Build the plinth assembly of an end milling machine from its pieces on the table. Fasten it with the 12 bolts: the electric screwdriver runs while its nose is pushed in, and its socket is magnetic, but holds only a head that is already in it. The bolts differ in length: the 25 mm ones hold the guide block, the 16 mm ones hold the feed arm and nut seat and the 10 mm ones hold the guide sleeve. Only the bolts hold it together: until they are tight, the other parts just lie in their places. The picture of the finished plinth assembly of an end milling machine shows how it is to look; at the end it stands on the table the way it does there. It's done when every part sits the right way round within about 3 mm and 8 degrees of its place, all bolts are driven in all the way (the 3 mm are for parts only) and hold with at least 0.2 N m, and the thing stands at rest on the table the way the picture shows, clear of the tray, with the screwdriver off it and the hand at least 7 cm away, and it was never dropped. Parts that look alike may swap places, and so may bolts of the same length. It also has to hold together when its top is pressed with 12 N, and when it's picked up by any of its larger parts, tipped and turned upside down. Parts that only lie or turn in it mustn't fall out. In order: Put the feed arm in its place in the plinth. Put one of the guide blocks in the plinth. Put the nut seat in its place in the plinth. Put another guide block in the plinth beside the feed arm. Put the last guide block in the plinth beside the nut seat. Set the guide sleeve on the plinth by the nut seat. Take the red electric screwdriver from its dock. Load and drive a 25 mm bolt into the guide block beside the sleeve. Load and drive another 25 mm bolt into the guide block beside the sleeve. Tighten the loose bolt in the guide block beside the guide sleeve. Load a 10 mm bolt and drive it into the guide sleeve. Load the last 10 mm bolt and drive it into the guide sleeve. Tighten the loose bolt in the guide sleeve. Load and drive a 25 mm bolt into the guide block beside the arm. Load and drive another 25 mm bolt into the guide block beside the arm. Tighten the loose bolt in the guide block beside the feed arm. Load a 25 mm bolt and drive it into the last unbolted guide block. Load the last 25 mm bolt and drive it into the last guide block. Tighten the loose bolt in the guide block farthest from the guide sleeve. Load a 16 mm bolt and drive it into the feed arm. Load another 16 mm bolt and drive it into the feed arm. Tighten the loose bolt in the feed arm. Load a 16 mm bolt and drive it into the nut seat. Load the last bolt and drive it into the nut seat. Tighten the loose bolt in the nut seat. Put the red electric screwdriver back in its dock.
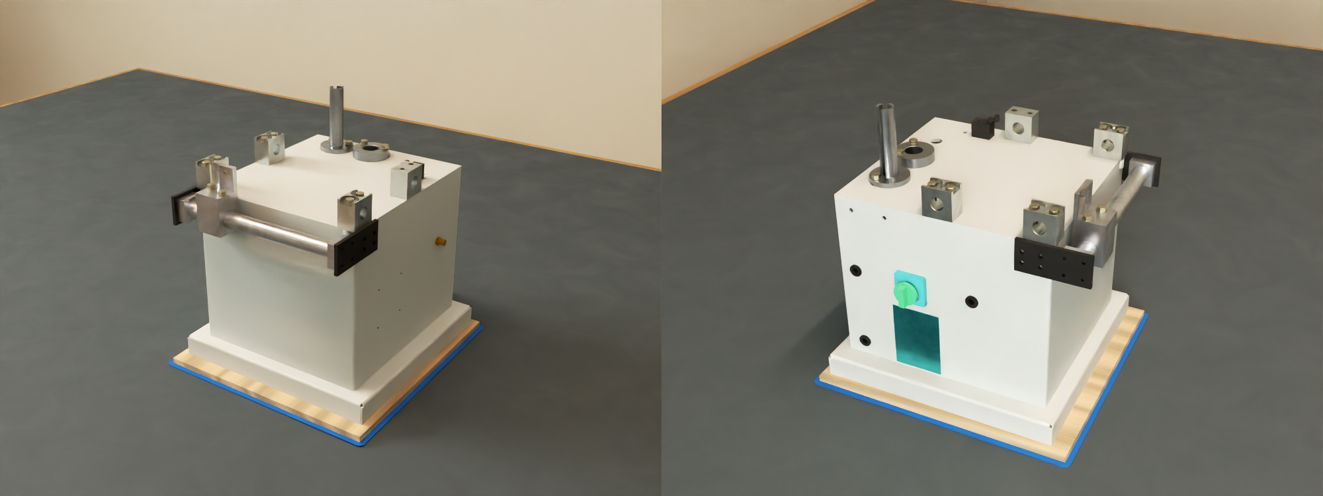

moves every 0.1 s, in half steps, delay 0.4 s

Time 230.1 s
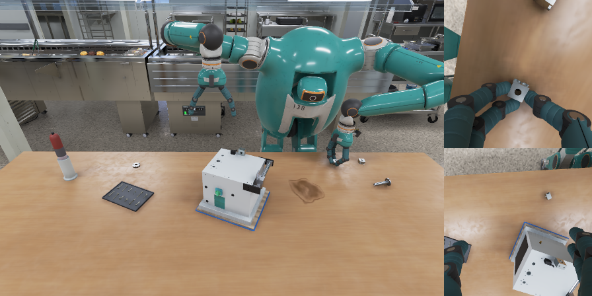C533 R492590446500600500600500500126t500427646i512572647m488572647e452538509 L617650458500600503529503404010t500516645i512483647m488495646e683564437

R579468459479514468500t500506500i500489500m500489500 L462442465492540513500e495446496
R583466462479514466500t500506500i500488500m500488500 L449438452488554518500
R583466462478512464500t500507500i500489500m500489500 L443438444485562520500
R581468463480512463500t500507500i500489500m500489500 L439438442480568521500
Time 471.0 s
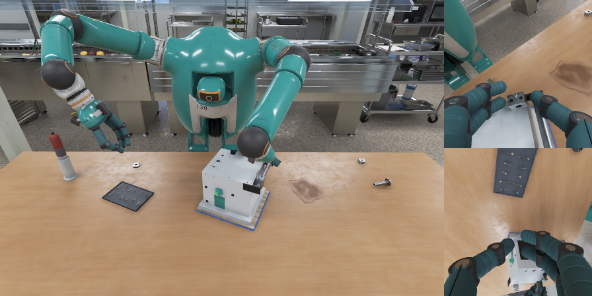C533 R424598401543590499518492598008t500487645i512512647m488512646e374526470 L532611411527563573578531445031t500525646i512477647m488477647e550545429

R451482470471540493500 Le502496496
R455478472471540488500e471498551
R458480477472540483500
R466460475466538475500
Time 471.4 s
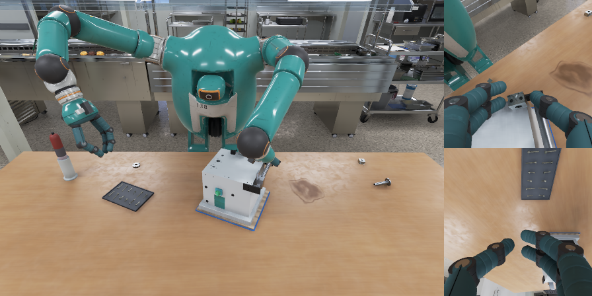C533 R413596394538588473545508589008t500487645i512512647m488512646e369524478 L532611411527563573578531445030t500524646i512477647m488477647e549546429

R471472486468536471500
R481462489467532465500
R493454493464528457500
R500450500463522452500e472538548
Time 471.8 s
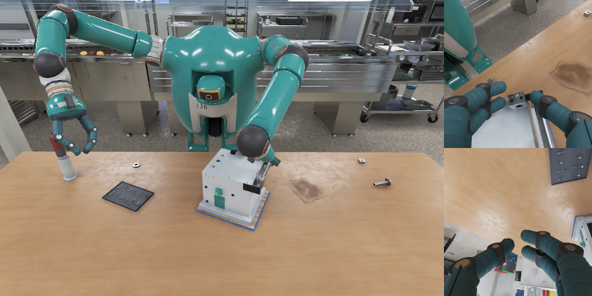C533 R404590388536574443570518569008t500487645i512512647m488512646e362525489 L532611411527563573578531445030t500524646i512477647m488477647e549545429

R509442506461516449500e472548545
R518434512458508444500e473558539
R532420519453498445500e477560530
R539422529456488452500
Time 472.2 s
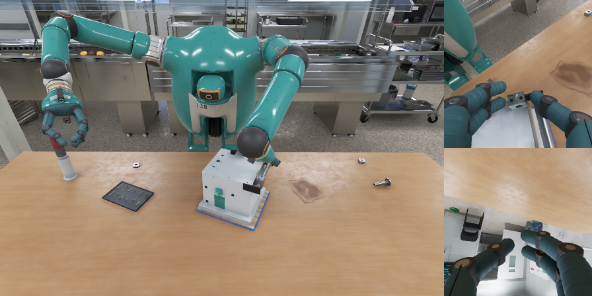C533 R402580386540544420587509548008t500487645i512512647m488512646e356531500 L532611411527563573578531445031t500524646i512477647m488477647e549545429

R541422533457480464500e488546508
R544434538460472476500e493542500
R552438542462466487500e496532493
R556448547465464495500e498524489
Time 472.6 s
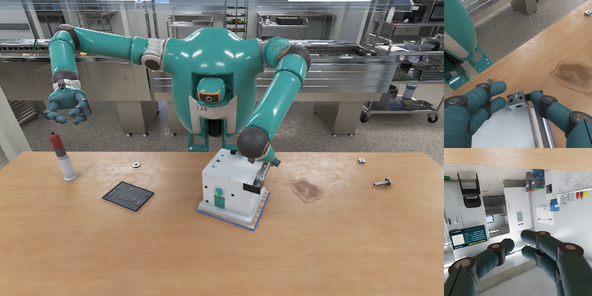C533 R407566388547505412588491546008t500487645i512512647m488512646e352541506 L532611411527563573578530445031t500524646i512477647m488477647e550545428

R563448554465460502500e499518484
R569458564467456508500e501514480
R574462575469452511500e502510477 Le495502503
R576476584471448514500e502508474 L500502500
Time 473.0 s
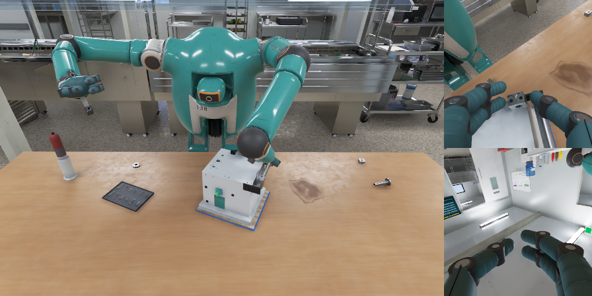C533 R419549399565470430572496569008t500487645i512512647m488512646e350551506 L532611411527563573578530445031t500524646i512477647m488477647e550545428

R576486591473444521500e504502471
R568512591477444527500e505504468 Le497508499
R560514593478446532500e506496469
R547528589480448538500e505494472
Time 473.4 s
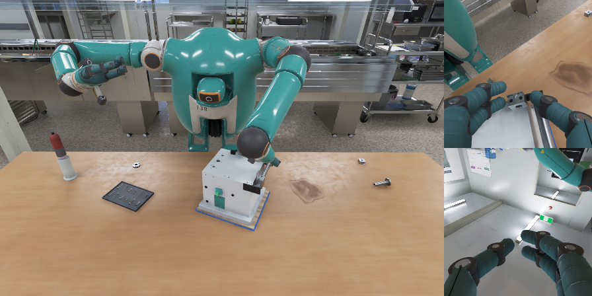C533 R436540416586463465543519588008t500487645i512512647m488512646e350553502 L532610411527563573578530445031t500524646i512477647m488477647e550544429

R532556577486454543500e506502469 Le497510499
R522552569485458549500
R510560558487462552500e508490473 Lt500503501
R499576542489470555500 Lt500501500
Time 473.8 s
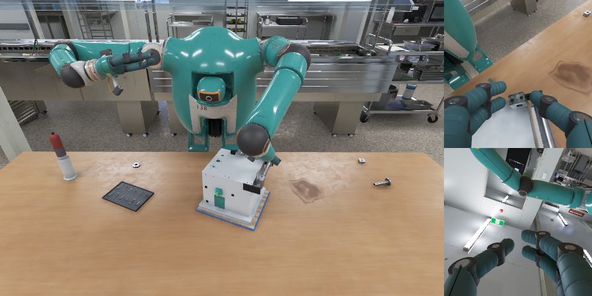C533 R449546436598483507500537593008t500487645i512512647m488512646e351554495 L533612411527562574578531446029t500522645i512477647m488477647e550546428

R487568528487476557500e508492473
R478568517487480557500
R470562506486486558500
R465554495485492556500
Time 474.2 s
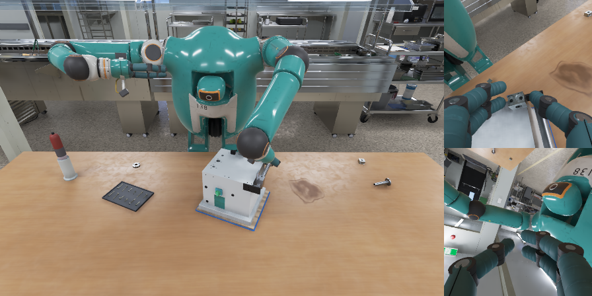C533 R452558449593516532465539585008t500487645i512512647m488512646e352553491 L532611411527562573578531445030t500523645i512477647m488477647e549546429

R461550485485498556500
R457542478485502553500
R456534474483504550500
R456526470483508547500
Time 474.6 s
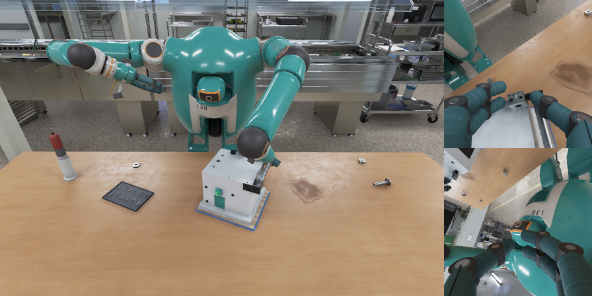C533 R446573452574555539440526576008t500487645i512512647m488512646e354550486 L532611411527563573578530445030t500524645i512477647m488477647e549545429

R457518468483510543500
R459512467483510540500
R460508469484512537500
R463502470483512533500
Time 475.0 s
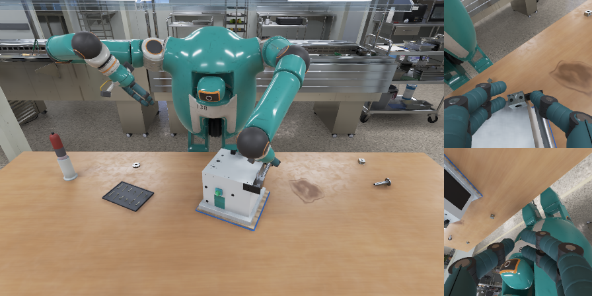C533 R434583446544585528435509575008t500487645i512512647m488512646e356547481 L532611411527563573578531445031t500524645i512477647m488477647e549545429

R467498472486512529500e506484491
R471494474485512524500
R474492476487510521500
R478494481489510517500
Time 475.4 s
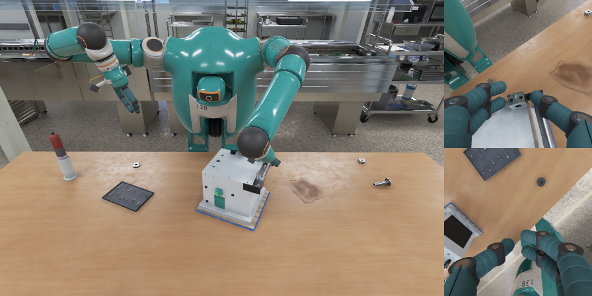C533 R425585438521597514441501580008t500487645i512512647m488512646e358545478 L532611411527563573578531445031t500524645i512477647m488477647e549545429

R483494485490508514500
R488494489493506512500
R492496491496504508500
hold
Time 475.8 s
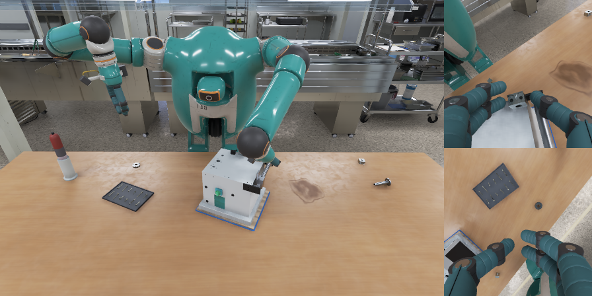C533 R419583433506600504447500585008t500487645i512512647m488512646e359543476 L532611411527563573578531445031t500524645i512477647m488477647e549545429

hold
R500500500498500501500
hold
hold
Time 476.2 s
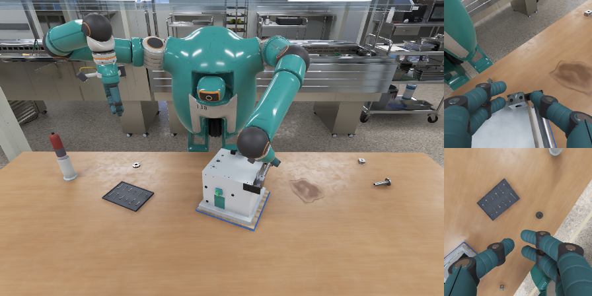C533 R417582431500600500450500587008t500487645i512512647m488512646e359542475 L532611411527563573578531445031t500524645i512477647m488477647e549545429

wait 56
Rt500498501i500502501m500502501
Rt500486504i500514504m500514504
Rt500466506i500533505m500536506
Rt500449502i500547503m500546503
Rt500453496i500544497m500544497
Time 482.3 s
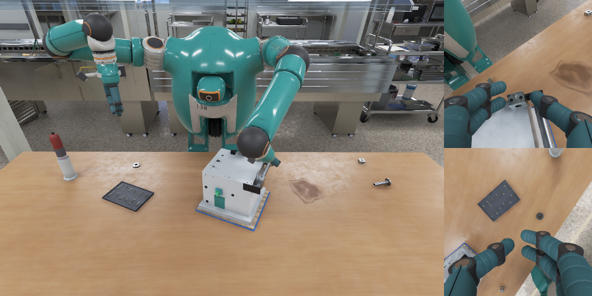C533 R417582431500600499450500587008t500486646i512512647m488512646e359542475 L532611411527563573578531445031t500524645i512477647m488477647e549545429

Rt500471494i500534494m500533494
Rt500484495m500519495
hold
hold
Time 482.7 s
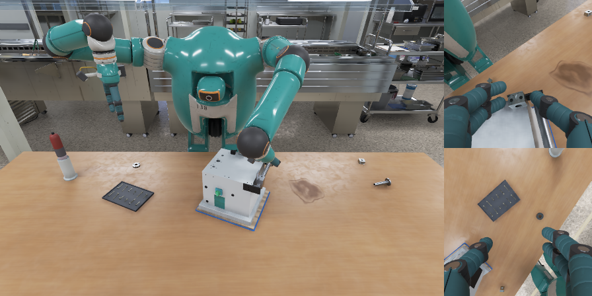C533 R417582431500600499450500587098t500440650i512555652m488555652e359542475 L532611411527563573578531445031t500524645i512477647m488477647e549545429

hold
Rt500501500
hold
hold
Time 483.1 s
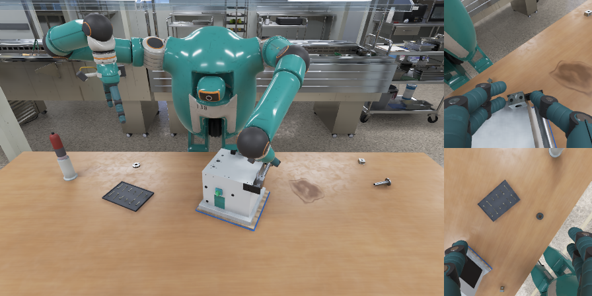C533 R417582431500600499450500587126t500424645i512573647m488573647e359542475 L532611411527563573578531445031t500524645i512477647m488477647e549545429

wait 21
R498506501502502499500t500508500i500492500m500493500 L500496500498500501500
R495520503504504495500t500512500i500488500m500488500 L500488500494500502500
R493544507507506488500t500512500i500489500 L500478500487500506500
R487570513509510482500t500509499i500489499m500490499 L498464501478500510500
R483586518510514479500t500507500i500489500m500490500 L499454506475494517500
R486592522510514479500t500506500i500489500m500489500 L497448509475482527500
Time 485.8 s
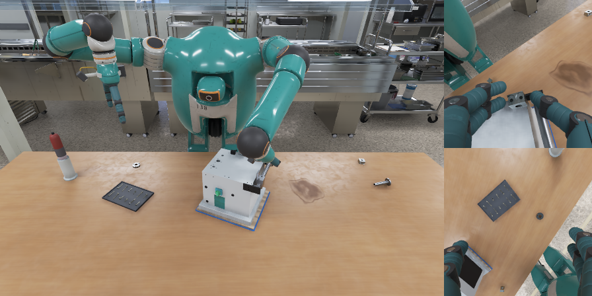C533 R417583431501600500451500587123t500429646i512569647m488570647e359543477 L532611411526563573578530445031t500524645i512477647m488477647e550543429

R490596524508514483500t500506500i500488500m500489500 L496448515475470538500
R491598526507514488500t500506500i500488497m500489499 L495446518477460549500
R491596530506514494500t500507500i500488492m500489494e494502521 L493446519481452554500
R489592534503514501500t500508500i500487486m500488489 L492446520483450557500
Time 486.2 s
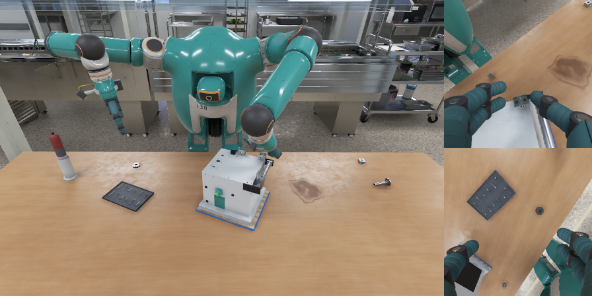C533 R414596434512599506457500590099t500441645i512556647m488558647e356543484 L532604411520574564577528442031t500524645i512477647m488477647e558532432

R490586538498512508500t500509498i500489487m500487485 L490446521484450559500
R497588550495512518500t500509494i500497493m500489489 L492454524487450559500
R502576549491510526500t500509491i500497496m500497494 L491450523487452559500
R502568547490508528500t500510487i500497498m500497498 L490454524487454559500
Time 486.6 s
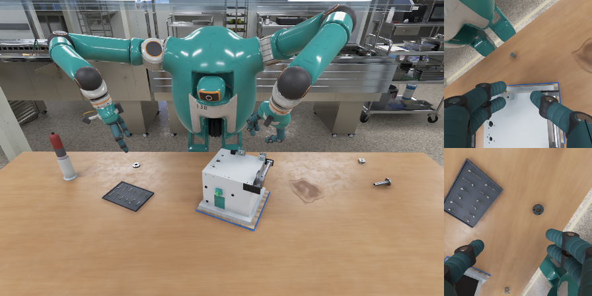C533 R412619440522597509468498595074t500449646i512539642m488541644e353544491 L529591415471584547578549460031t500525645i512477647m488477647e590519449

R502554535490506524500t500511489i500497499 L490464521488460551500
R503536519493502514500t500508498i500498499m500495499 L494474513491470537500
R503520508497500507500t500506503i500494498m500492498 L497486507497482524500
R500508500t500511500i500488496m500488496 L498494504
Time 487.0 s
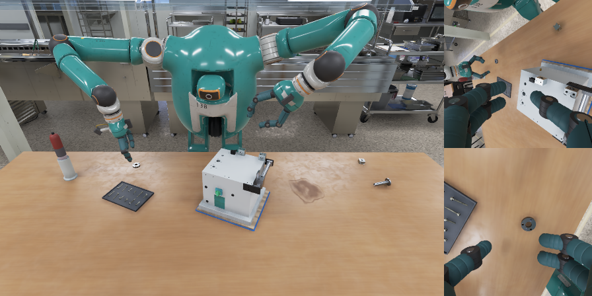C533 R411636449512599505475498597054t500459641i512532632m488530631e353549492 L526582419431568523564573477031t500525645i512477647m488477647e609522464

Rt500511495i500488496 L498500501499498503500
Rt500498497i500502502m500504502 L500500500
Rt500493497i500509503m500510503
Rt500492499
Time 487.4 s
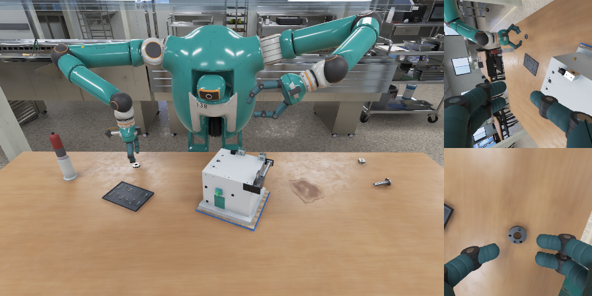C533 R412644454500600500477500597037t500471634i512526629m488524629e353557490 L524575422411545501545588485031t500525645i512477647m488477647e620528479

Ri500505501
hold
hold
hold
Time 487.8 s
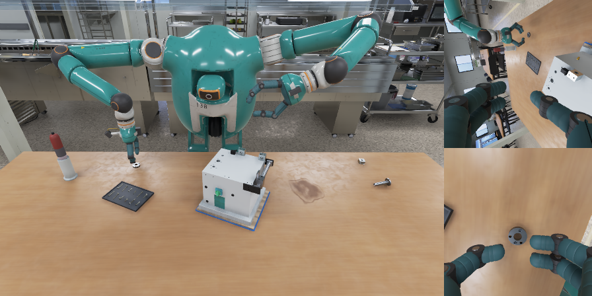C533 R411645454500600500477500597036t500473630i512525630m488525630e353557490 L524575422411545500544588485031t500525645i512477647m488477647e620528479

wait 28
R500504500t500501500
R500512500
R501522502t500502500i500499500m500499500
R503530501500498500500t500504500i500498500m500498500
R502534499t500505499i500497499m500497499
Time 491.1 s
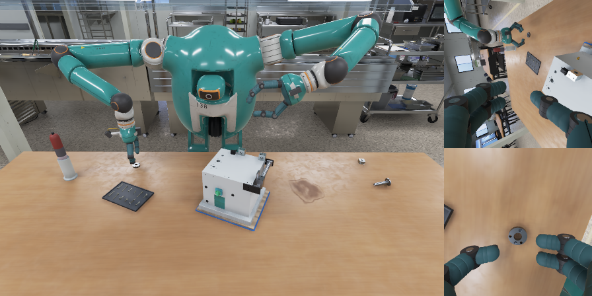C533 R411645454500600500477500597041t500470629i512528630m488528630e353557490 L524575422411545500544588485031t500525645i512477647m488477647e620528479

R501532497t500505499i500496499m500496499
R500524500t500504499
R498514501i500497499
R500506500t500497501i500501501m500501501
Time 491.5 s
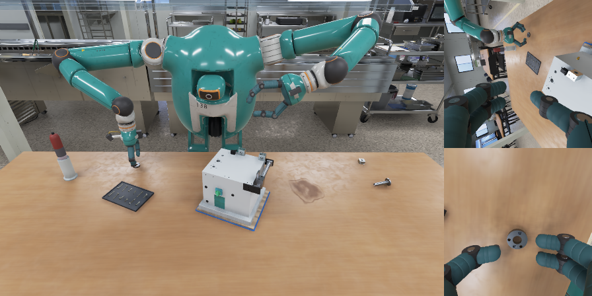C533 R412650454500600500476500597037t500473629i512527630m488527630e353562489 L524575422411545500544588485031t500525645i512477647m488477647e620528479

R500502500
hold
R500500500t500503501i500497501m500497501
Rt500505500i500495500m500495500
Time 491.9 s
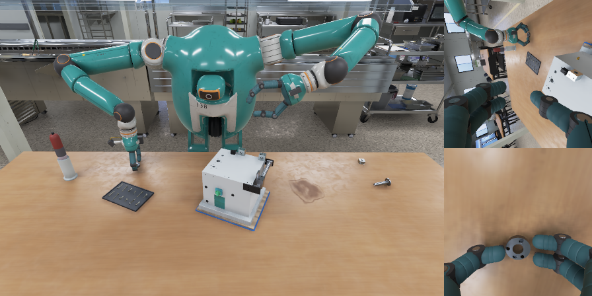C533 R412654454500600500476500597029t500477628i512524629m488524629e353564489 L524575422411545500544588485031t500525645i512477647m488477647e620528479

Rt500505500m500495500
Rt500503500i500495500m500495500
Rt500502500i500495500m500495500
Rt500499500i500495500m500495500
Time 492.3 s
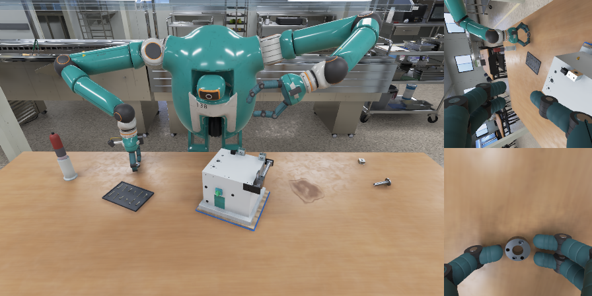C533 R412654454500600500476500597031t500476629i512524631m488524631e353564489 L524575422411545500544588485031t500525645i512477647m488477647e620528479

Rt500498500i500499500m500499500
Rt500501499i500499499m500499499
Rt500504498i500498498m500498498
Rt500505498i500497498m500497498
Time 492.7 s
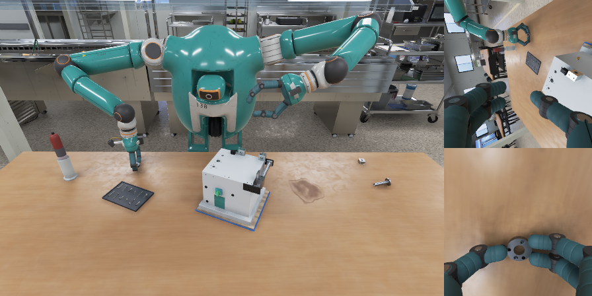C533 R412654454500600500476500597023t500479630i512519631m488519631e353564489 L524575422411545500544588485031t500525645i512477647m488477647e620528479

hold
Rt500505498i500495498m500495498
hold
hold
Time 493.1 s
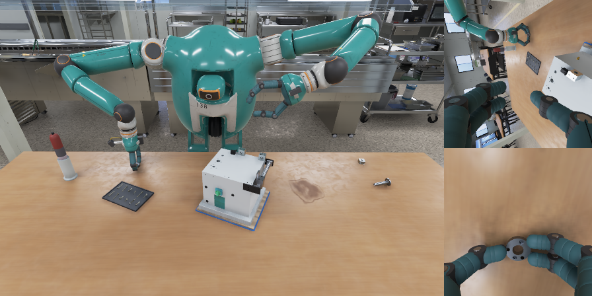C533 R412654454500600500476500597022t500479629i512518630m488519630e353564489 L524575422411545500544588485031t500525645i512477647m488477647e620528479

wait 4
Rt500505499
hold
hold
hold
Rt500504498
hold
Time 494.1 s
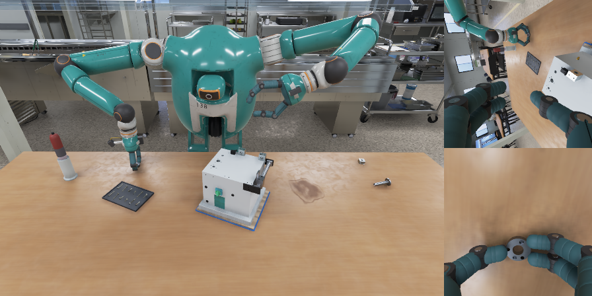C533 R412654454500600500476500597022t500479629i512518630m488519631e353564489 L524575422411545500544588485031t500525645i512477647m488477647e620528479

hold
hold
hold
hold
hold
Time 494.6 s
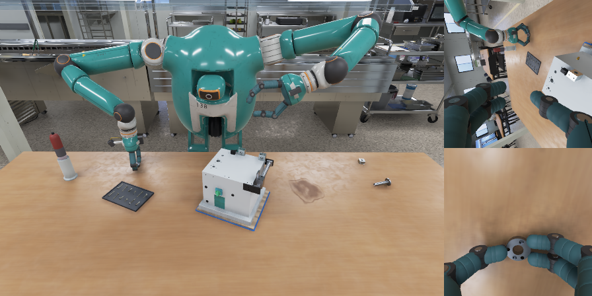C533 R412654454500600500476500597022t500479629i512518630m488518631e353564489 L524575422411545500544588485031t500525645i512477647m488477647e620528479

hold
hold
hold
hold
hold
hold
Rt500504499
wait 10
Li500499500m500499500
Lt500508503i500491502m500492502
Lt500524505i500474504m500475504
Lt500539502i500464502m500464502
Lt500541498i500463499m500463499
Li500471496m500470496
Lt500515496
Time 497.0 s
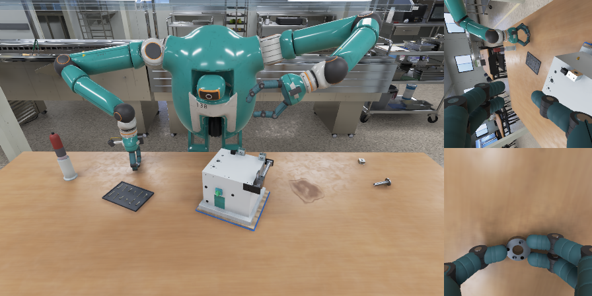C533 R412654454500600500476500597022t500479629i512518630m488518631e353564489 L524575422411545500544588485039t500528647i512473648m488473648e620528479

Lt500506498
Li500497499
hold
hold
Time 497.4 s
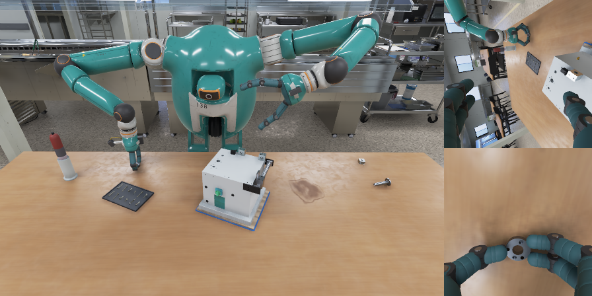C533 R412654454500600500476500597022t500479629i512518630m488518631e353564489 L524575422411545500544588485126t500573647i512429648m488429648e620528479

hold
hold
hold
hold
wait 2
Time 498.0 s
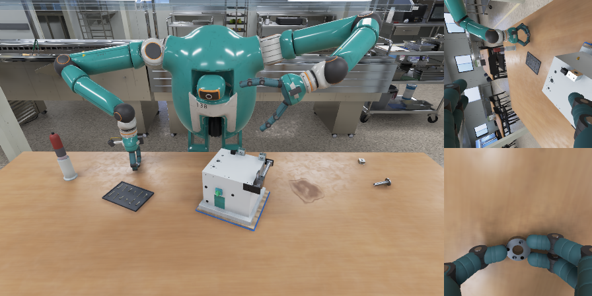C533 R412654454500600500476500597022t500479629i512518630m488518631e353564489 L524575422411545500544588485126t500575646i512427647m488426647e620528479

R500498500 L496502501t500493500i500506500m500507500
R500490500 L487506502496504501500t500488500i500512500m500512500
R503478498501500497500 L474512501488506501500m500510499
R509464496501500490500t500506498m500495498 L457520500481508501500t500491499i500510499m500509499
R518454495500498476500 L447526500478510500500t500493499i500511499m500510499
R530448492501496451500 L445526501483510499500t500494500i500511500m500511500
R539446486500496435500 L452522501486508500500t500494500i500512500m500511500
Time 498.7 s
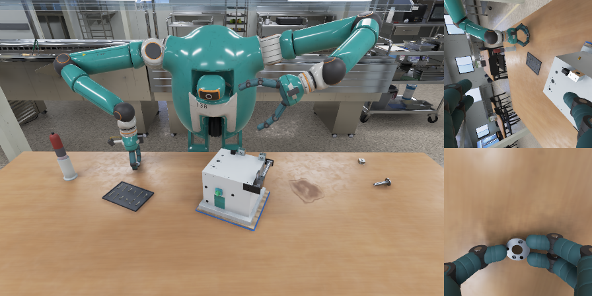C533 R412652454501600500476500597022t500479630i512517630m488518630e353563489 L521576422411545501544588481111t500565646i512437647m488437647e619528477

R543448478498498432500 L469516501t500493500i500513496m500512498
R545452477499498433500 L483508499t500492500i500512493m500512495
R549452477498498432500e494520521 L492504498t500492500i500513486m500512489
R559448473496498426500e491566523 L496504501t500492499i500512488m500513486
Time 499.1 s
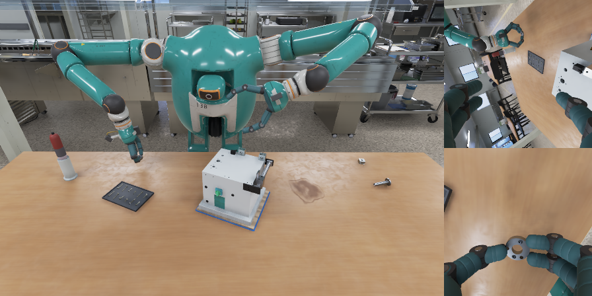C533 R419641452531595501475507597021t500479630i512517630m488518630e352550495 L510581422411545501542584466092t500557646i512449647m488448647e615530468

R566444473495498421500 Lt500491495i500509491m500511489
R573448475497498420500 Lt500491492i500503497m500503494
R575436469493500425500 Lt500490488i500502499m500502498
R577448475495498431500 Lt500488488
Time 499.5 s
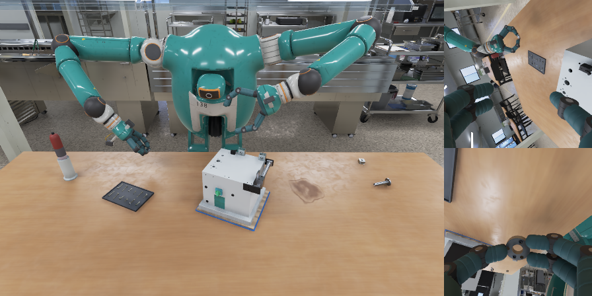C533 R431629447573568500480521596021t500479630i512517630m488517630e351553500 L508581422410544500541584464065t500548645i512467634m488465637e614529467

R577450475494498437500t500505497 Lt500491496i500503499m500504499
R579450474494500441500 Lt500494503i500507497m500508497
R580450473495502446500 Lt500490502i500511496m500512496
R583450473495502453500 Lt500489497i500510496
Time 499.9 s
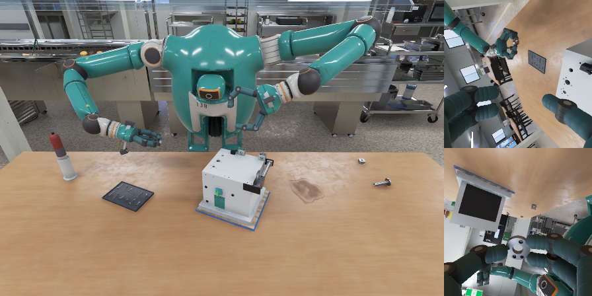C533 R447616441598520500494531595020t500479630i512517630m488517630e353578501 L508583422411545501542584465047t500534634i512471631m488470631e614531466

R584452470494502458500 Lt500492494i500505499m500505499
R584454470494502466500 Lt500506496i500491503m500491503
R584456470495502472500
R586458471496502479500
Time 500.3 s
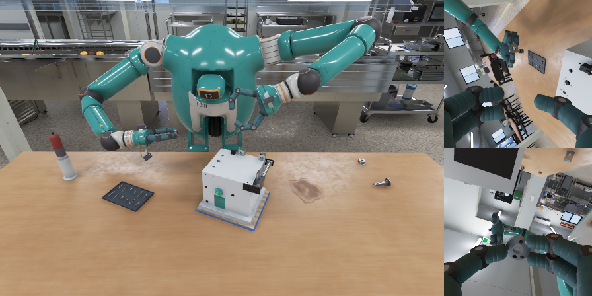C533 R462606436599484500506535593020t500479630i512517630m488517630e362598498 L508583422411545501542584465030t500526634i512479628m488479628e614531466

R588462470494504484500
R587464468494504492500m500496499
R576468470496502498500i500496499
R555476478497502502500
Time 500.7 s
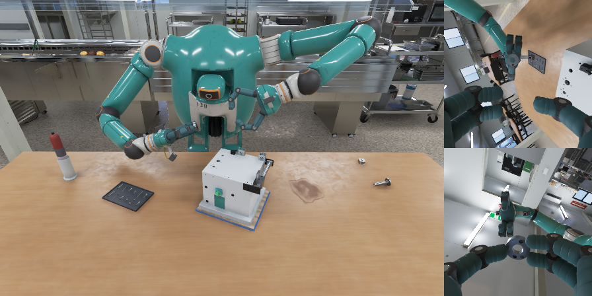C533 R483594429591458500516537592020t500479630i512517630m488517630e383616487 L508583422411545501542584465039t500528630i512473630m488473630e614531466

R534488487498502501500
R516496494m500496498
R503500498
hold
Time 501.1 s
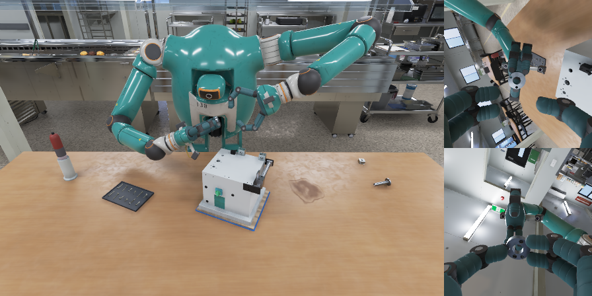C533 R499587423589455501519539590020t500480630i512517631m488517631e395619476 L508583422411545501542584465041t500529629i512472630m488472630e614531466

hold
hold
hold
hold
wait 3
